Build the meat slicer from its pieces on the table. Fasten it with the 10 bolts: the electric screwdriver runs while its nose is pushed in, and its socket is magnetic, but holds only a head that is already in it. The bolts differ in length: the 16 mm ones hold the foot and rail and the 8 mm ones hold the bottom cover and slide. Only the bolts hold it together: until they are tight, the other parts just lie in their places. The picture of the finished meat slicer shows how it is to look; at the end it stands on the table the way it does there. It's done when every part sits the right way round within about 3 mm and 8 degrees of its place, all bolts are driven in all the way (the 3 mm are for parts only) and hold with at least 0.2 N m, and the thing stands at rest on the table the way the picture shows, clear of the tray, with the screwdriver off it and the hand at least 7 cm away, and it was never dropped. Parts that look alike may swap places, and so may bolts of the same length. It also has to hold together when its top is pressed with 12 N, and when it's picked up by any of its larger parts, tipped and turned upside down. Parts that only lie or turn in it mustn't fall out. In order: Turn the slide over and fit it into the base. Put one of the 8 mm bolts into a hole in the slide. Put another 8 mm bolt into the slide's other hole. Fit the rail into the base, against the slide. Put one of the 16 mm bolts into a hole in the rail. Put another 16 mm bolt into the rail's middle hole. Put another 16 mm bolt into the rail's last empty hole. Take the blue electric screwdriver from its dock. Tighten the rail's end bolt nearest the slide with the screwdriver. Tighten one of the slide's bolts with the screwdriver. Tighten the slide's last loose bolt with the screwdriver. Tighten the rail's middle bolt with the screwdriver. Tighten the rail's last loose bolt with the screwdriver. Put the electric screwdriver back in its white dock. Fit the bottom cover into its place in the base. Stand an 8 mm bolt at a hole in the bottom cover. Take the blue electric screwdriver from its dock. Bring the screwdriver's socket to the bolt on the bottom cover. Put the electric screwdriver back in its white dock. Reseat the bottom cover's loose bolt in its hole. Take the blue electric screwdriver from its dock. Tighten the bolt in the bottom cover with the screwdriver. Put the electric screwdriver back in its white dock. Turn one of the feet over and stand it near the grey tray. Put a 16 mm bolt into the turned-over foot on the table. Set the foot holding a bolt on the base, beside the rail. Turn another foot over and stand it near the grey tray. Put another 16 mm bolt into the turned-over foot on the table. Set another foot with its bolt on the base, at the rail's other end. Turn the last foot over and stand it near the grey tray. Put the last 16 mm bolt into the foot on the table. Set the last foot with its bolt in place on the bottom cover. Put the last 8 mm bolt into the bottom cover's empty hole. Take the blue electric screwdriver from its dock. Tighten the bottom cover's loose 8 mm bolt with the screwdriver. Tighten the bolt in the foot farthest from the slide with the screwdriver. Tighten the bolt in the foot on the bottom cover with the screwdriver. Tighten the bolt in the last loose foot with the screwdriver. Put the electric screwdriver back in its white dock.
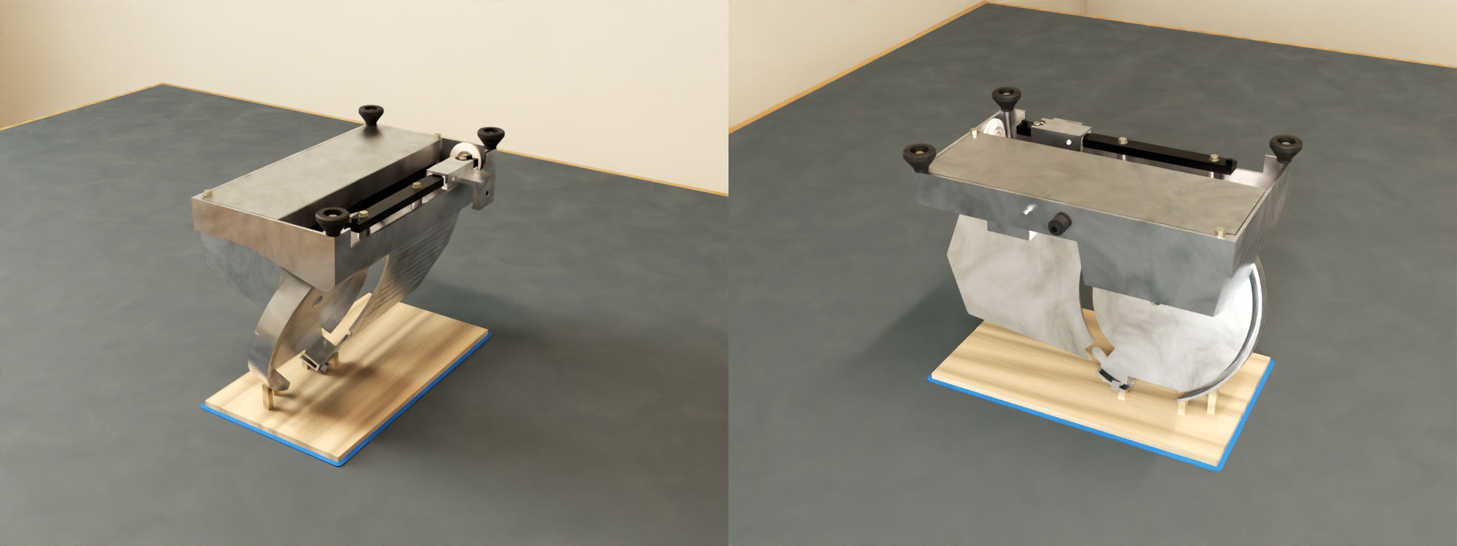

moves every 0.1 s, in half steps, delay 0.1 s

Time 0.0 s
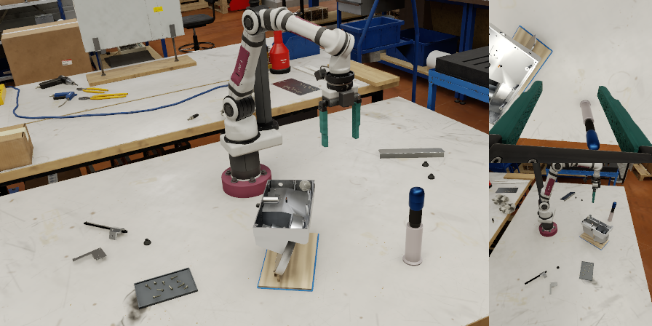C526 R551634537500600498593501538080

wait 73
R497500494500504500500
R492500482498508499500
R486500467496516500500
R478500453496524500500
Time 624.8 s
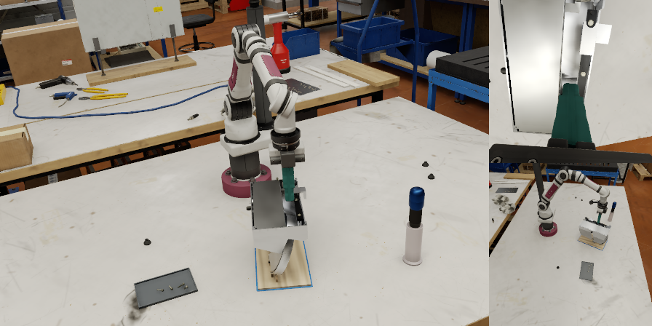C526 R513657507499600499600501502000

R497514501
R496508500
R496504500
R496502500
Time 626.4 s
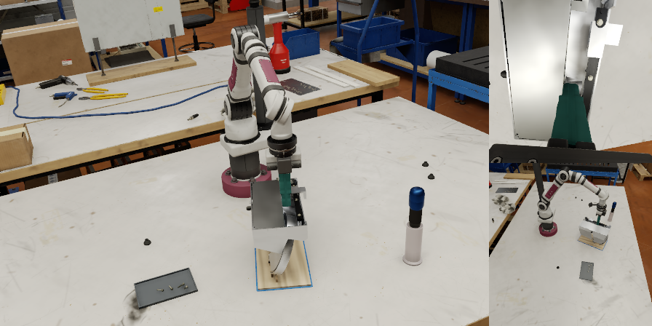C526 R511660507499600499600501502000

hold
hold
hold
hold
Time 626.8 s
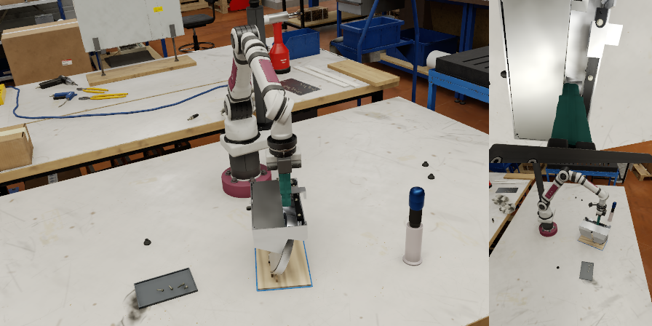C526 R511660507499600499600501502000

hold
hold
hold
hold
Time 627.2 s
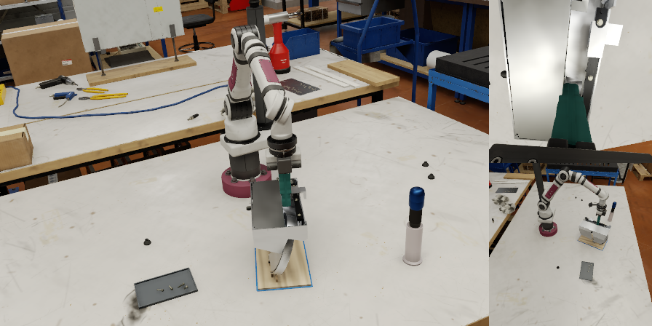C526 R511660507499600499600501502000

hold
hold
hold
hold
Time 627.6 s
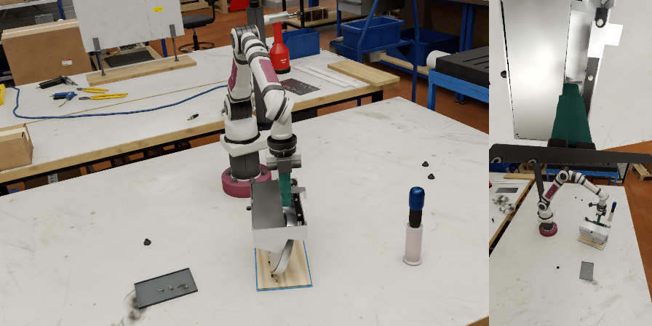C526 R511660507499600499600501502000

hold
hold
hold
hold
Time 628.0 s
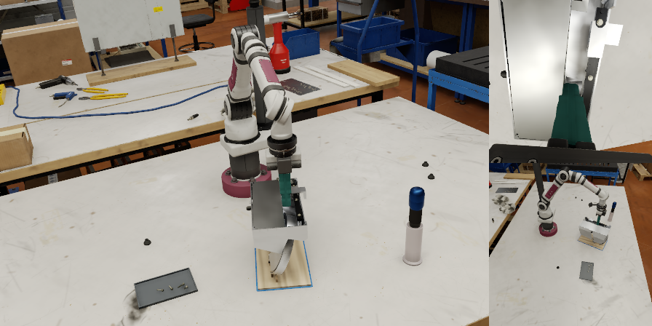C526 R511660507499600499600501502000

hold
hold
hold
hold
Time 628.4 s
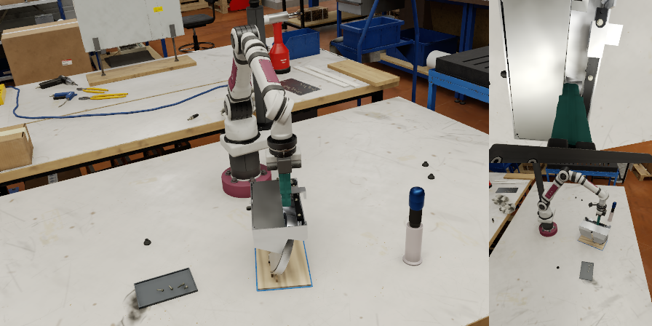C526 R511660507499600499600501502000

hold
hold
hold
hold
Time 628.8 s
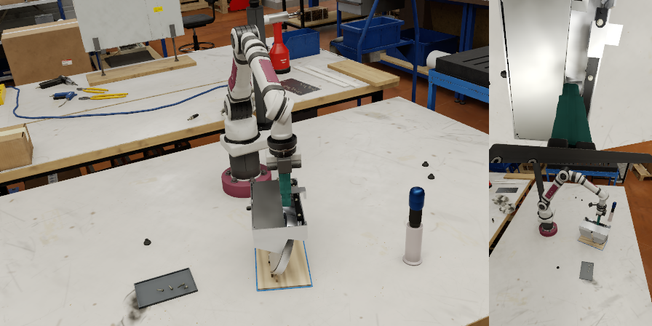C526 R511660507499600499600501502000

hold
hold
hold
hold
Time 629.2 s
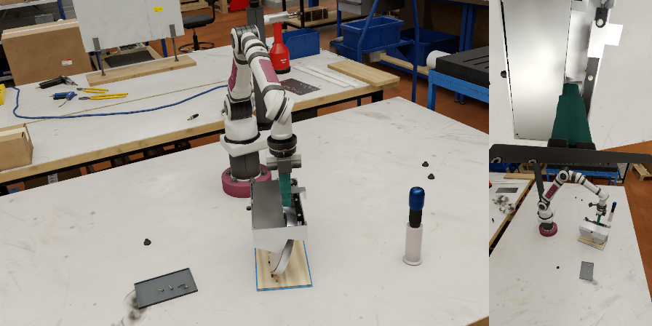C526 R511660507499600499600501502000

hold
hold
hold
hold
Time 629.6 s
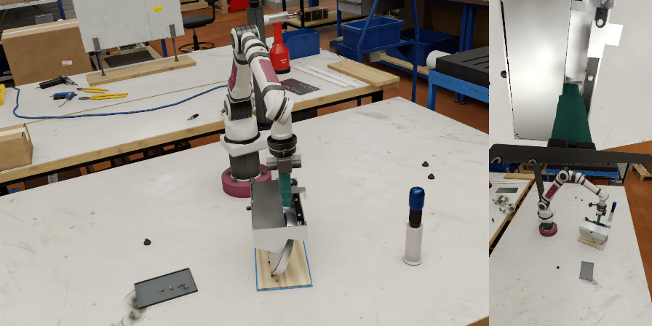C526 R511660507499600499600501502000

hold
hold
hold
hold
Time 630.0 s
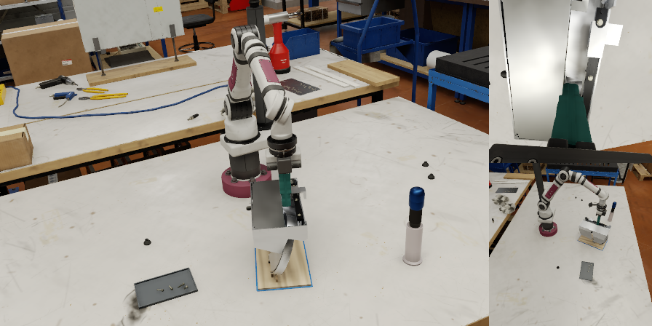C526 R511660507499600499600501502000

hold
hold
hold
R503498504
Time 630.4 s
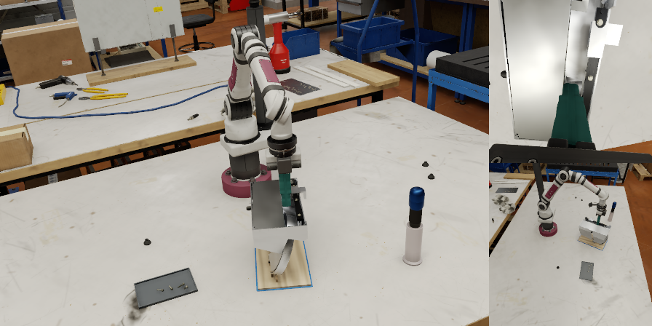C526 R511660507499600499600501502000

R504498509
R505498516
R505500521
R503500527
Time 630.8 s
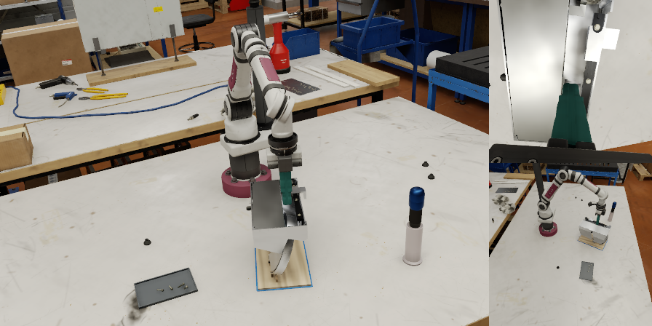C526 R512660509499600499600501502000

R501500535
R499500538
R500500537
R500500537
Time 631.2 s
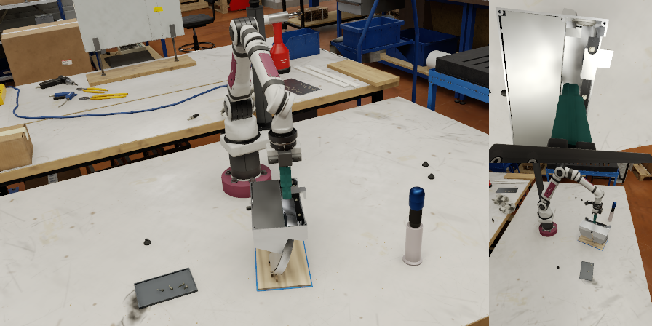C526 R512660516499600498600501502000

R499500538
R501500535
R500500530
R500500521
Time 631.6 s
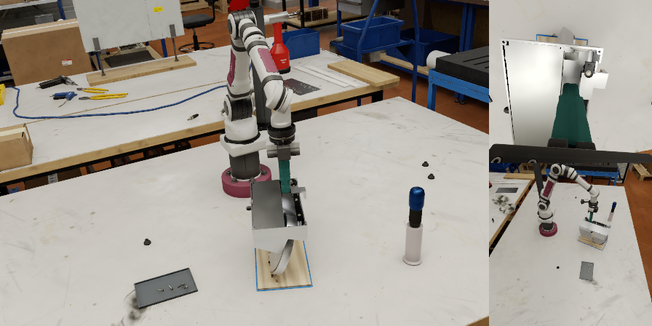C526 R512660523499600498600501502000

R499500513
R501500507
hold
hold
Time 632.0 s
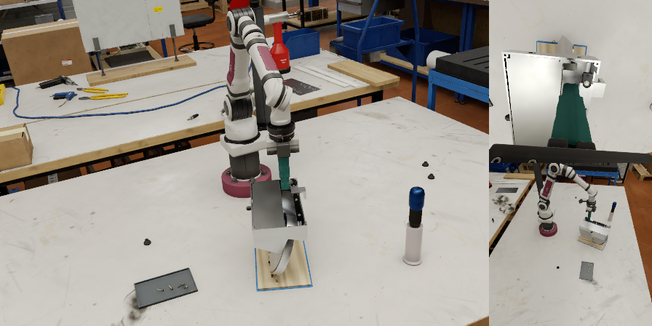C526 R512660527499600499600501502000

hold
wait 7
R498500499
hold
R497500501
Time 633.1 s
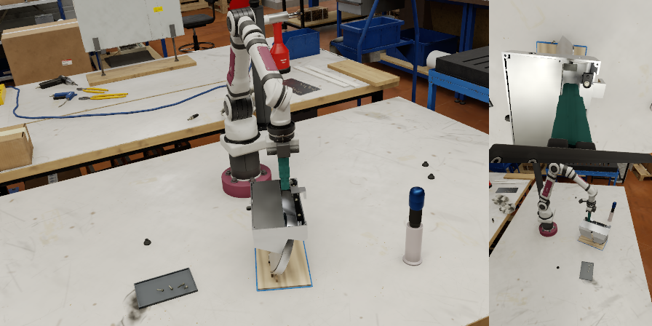C526 R512660527499600499600501502000

R497500501
R497500501
R497502501
R497502501
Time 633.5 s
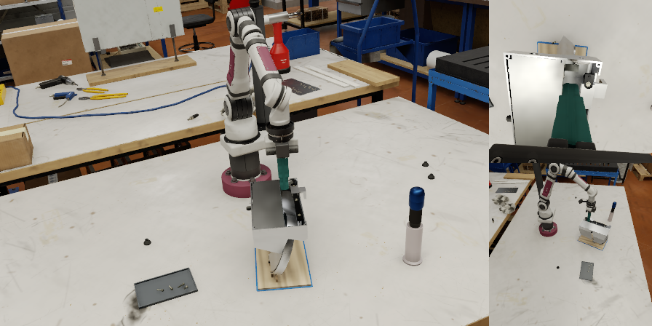C526 R512660527499600499600501502000

R498500499
hold
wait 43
R497500501
hold
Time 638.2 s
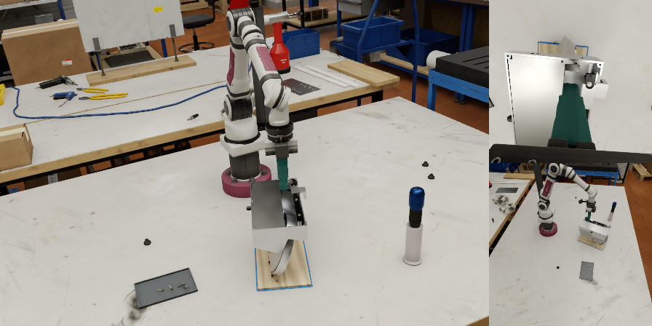C526 R511660527499600499600501502000

hold
R498500499
hold
hold
hold
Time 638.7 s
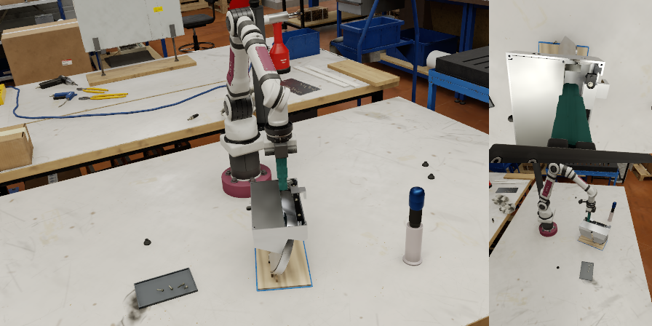C526 R511660527499600499600501502000

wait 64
R502500501
R502498501
R504492500
R504482500
R503474504500502500500
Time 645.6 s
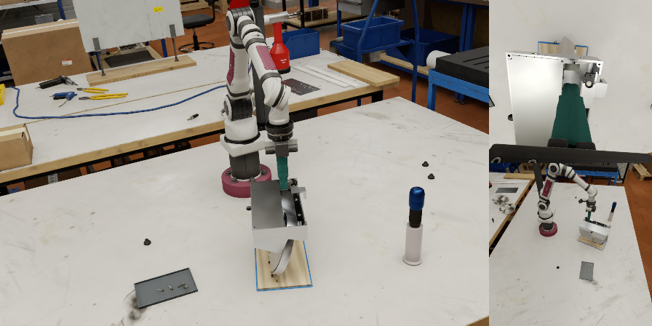C526 R511658527499600499600501502000

R498468508499506497500
R488464518501510494500
R476468530502516492500
R465478542506524489500
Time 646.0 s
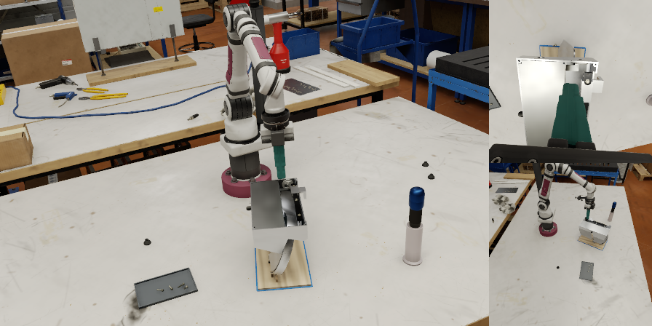C526 R510651530502600499600498496000

R462488548508528486500
R464498549509530484500
R468508546510532485500
R472516542514534487500
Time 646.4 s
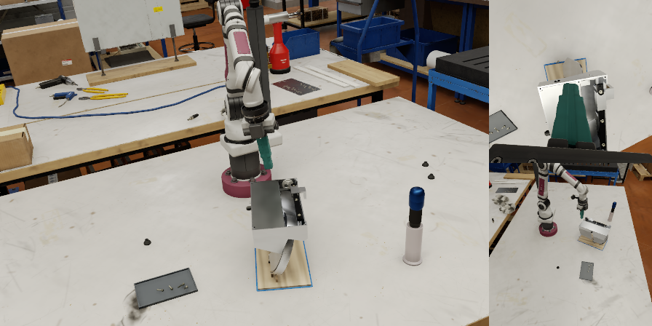C526 R502650540513599502596487475000

R475522537516532488500
R478526531516532488500
R482528529517532486500
R485528526517530486500
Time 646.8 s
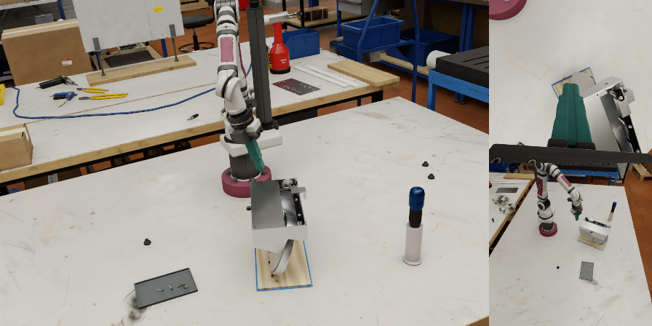C526 R497655547525597507585482451000

R487528520516530488500
R489530517516530488500
R490532515517530486500
R491532513517530486500
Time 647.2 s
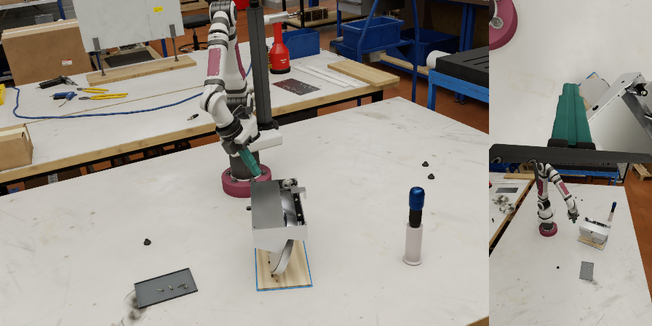C526 R494661552537592512570481431000

R491530509516530488500
R490528506516530488500
R487528502514530487500
R486528501514530487500
